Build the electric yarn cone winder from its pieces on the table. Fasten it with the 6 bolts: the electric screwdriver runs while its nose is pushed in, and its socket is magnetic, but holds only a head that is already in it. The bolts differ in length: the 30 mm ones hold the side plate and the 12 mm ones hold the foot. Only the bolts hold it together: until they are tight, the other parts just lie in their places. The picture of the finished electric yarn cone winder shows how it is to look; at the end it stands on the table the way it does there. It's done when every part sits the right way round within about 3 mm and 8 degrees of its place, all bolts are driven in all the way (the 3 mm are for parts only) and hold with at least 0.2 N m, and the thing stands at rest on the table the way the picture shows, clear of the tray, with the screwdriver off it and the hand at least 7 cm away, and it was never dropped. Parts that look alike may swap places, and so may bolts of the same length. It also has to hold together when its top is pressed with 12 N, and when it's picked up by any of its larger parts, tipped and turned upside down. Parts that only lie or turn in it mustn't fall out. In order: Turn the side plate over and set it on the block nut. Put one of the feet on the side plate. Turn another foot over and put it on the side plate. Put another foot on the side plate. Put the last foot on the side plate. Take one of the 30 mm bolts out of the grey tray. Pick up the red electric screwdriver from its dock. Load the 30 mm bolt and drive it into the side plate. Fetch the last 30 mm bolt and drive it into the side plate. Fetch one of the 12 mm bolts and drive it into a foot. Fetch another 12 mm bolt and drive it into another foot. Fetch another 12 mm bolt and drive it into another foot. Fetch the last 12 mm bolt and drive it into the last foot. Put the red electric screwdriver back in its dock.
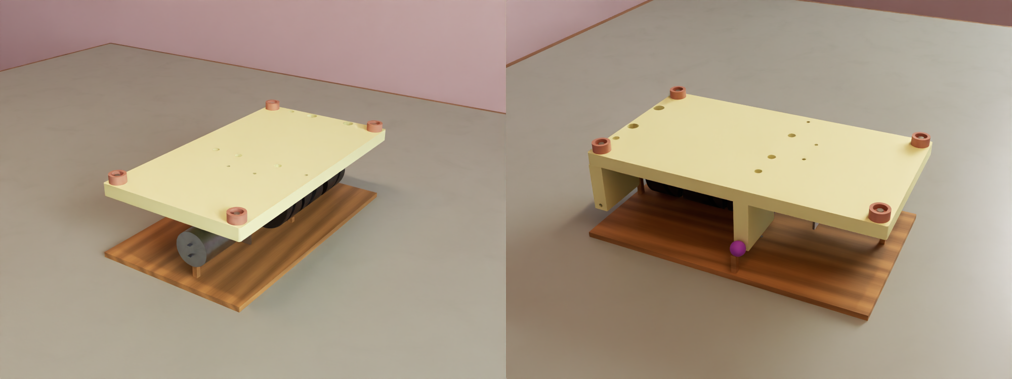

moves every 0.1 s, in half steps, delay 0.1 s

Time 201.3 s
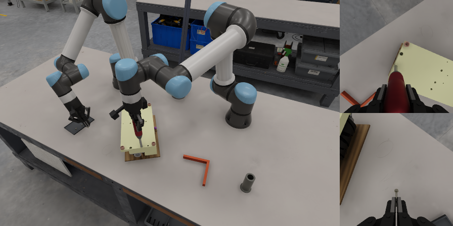C544 R383710445539589475413526459002 L460669403499600501449499586033

R555486472478476475500
R553486472476476476500 L500506500
R552486475476476476500
R552486475478476475500 L501508502
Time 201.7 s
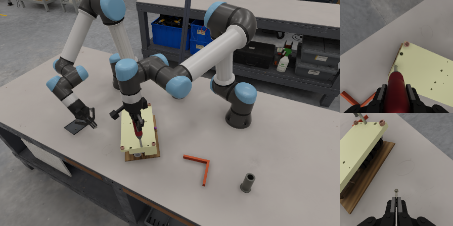C544 R393707439555578470425531442002 L460669403499600501449499586033

R551486476478476475500
R552486473478476475500
R551486472479476477500
R551486469479478477500
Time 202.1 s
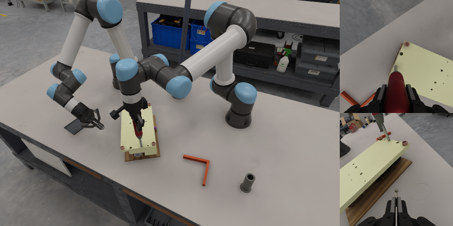C544 R405704434573562471443532425002 L460669403499600501449499586033

R555486472478478475500 L500506500
R558486472476476476500
R558486472476476476500 L499506498
R556484473479476477500
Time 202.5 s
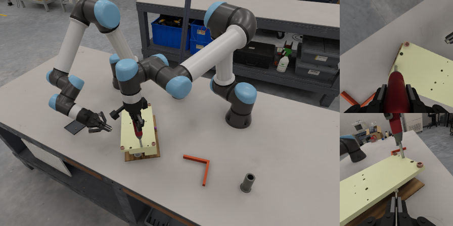C544 R419700427588542477464525410002 L460669403499600501449499586033

R556484473479476477500
R560486471478474475500
R561488471478474475500
R561486471479476477500
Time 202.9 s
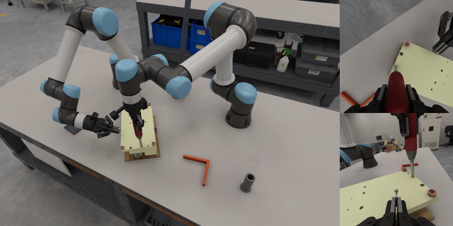C544 R431697421596524489485514402002 L460670403499600501449499586033

R562484472479478477500
R556484473483480480500
R544490480487484484500 L500506500
R528494485492490488500
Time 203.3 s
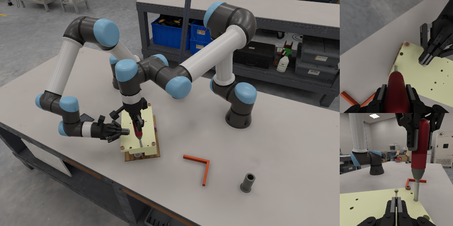C544 R442694416599512500499503400002 L460670403499600501449499586033

L500506500
L500506500
L500508500
hold
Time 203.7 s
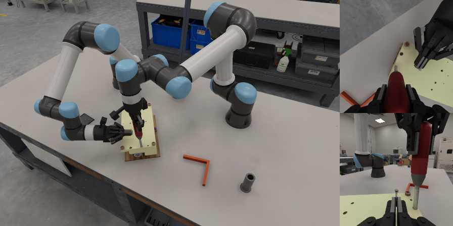C544 R446693415600507504504499400002 L460670403499600501449499586033

R500500500
hold
hold
hold
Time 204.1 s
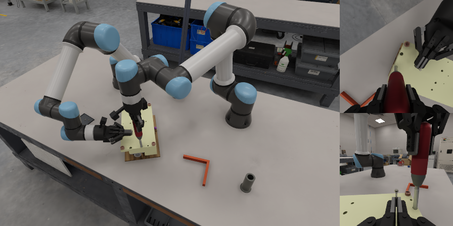C544 R446693415600507504504499400002 L460670403499600501449499586033

L499506498
hold
hold
L498506501
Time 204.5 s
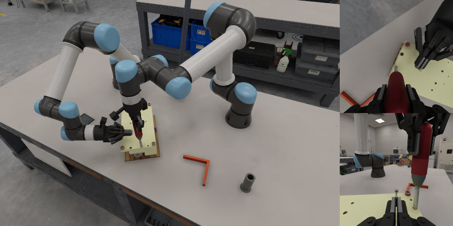C544 R446693415600507504504499400002 L460670403500600501448499586033

hold
hold
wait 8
L500504500
L501498502
